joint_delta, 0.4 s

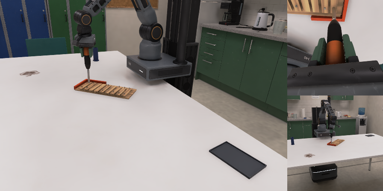R joints -9 22 109 -9 55 -47, 469 38 183, -7 -13 -99, 87 -48 0, 33. Torso joints 480. Base. Camera 726 1208 469, -42 -81 -41, -89 45 3

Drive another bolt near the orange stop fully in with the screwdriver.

R500505503497494503467 B500500500
